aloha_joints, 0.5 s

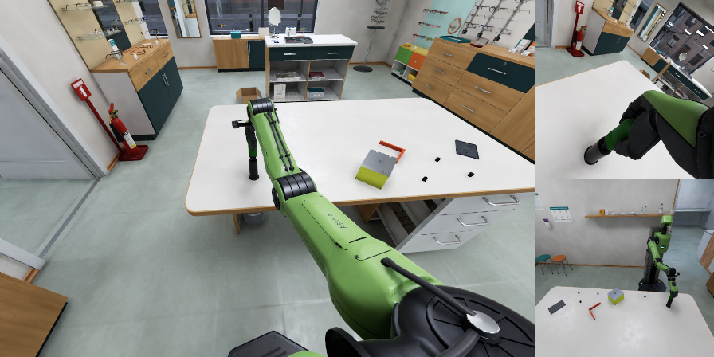R joints 62 3 50 -75 2, 765 -191 944, 1 0 -100, 100 -8 1, 28, tips 15 24 124, 23 67 125, 6 68 125, -10 43 56. Torso joints 648. Base. Head -20 45. Camera 127 -28 1406, 66 -24 -71, -34 -94 0
[1.083, 0.051, 0.875, -1.301, 0.042, 0.30, 0.015, 0.024, 0.124, 0.023, 0.067, 0.125, 0.006, 0.068, 0.125, -0.010, 0.043, 0.056, 0.648, 0.000, 0.000, 0.000, -0.348, 0.786]

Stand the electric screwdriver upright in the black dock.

[1.061, 0.049, 0.903, -1.306, 0.045, 0.14, 0.017, 0.054, 0.114, 0.021, 0.052, 0.120, 0.006, 0.054, 0.119, -0.010, 0.043, 0.056, 0.648, 0.000, 0.000, 0.000, -0.349, 0.786]
